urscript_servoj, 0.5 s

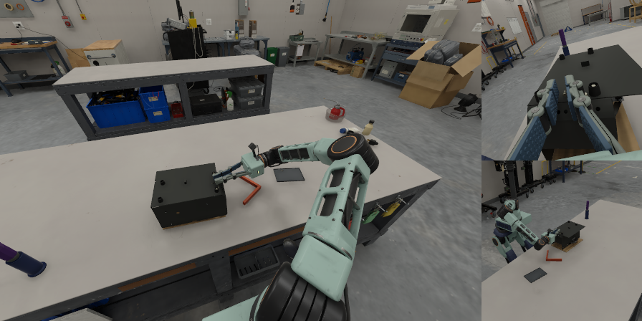R joints 56 74 48 83 26 83 -127, 503 28 174, -11 99 -9, 99 11 0, 14. Torso joints 305. Base. Camera 0 108 691, 72 -25 -65, -32 -95 0
servoj([0.9768, 1.2831, 0.8301, 1.4564, 0.4519, 1.4420, -2.2217])
rq_move(229)
set_torso([0.305])
set_base([0.000, 0.000, 0.0000])

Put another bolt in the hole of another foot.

servoj([0.9736, 1.2935, 0.8254, 1.4503, 0.4466, 1.4407, -2.2268])
